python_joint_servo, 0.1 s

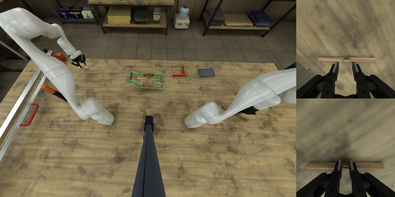R joints -60 38 23 115 -25 32 68, 152 -719 37, -2 1 -100, -54 -84 0, 17. L joints -37 50 -7 73 6 57 154, 549 646 79, 0 0 -100, -82 58 0, 34. Camera -101 2 803, 41 1 -91, 3 -100 0
right.servo_j([-1.048, 0.671, 0.405, 2.005, -0.445, 0.565, 1.184])
right.gripper.move(0.017)
left.servo_j([-0.639, 0.870, -0.115, 1.282, 0.099, 0.994, 2.692])
left.gripper.move(0.034)

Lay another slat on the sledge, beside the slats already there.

right.servo_j([-1.271, 0.612, 0.216, 2.111, -0.579, 0.413, 1.402])
right.gripper.move(0.013)
left.servo_j([-0.638, 0.869, -0.114, 1.282, 0.100, 0.994, 2.691])
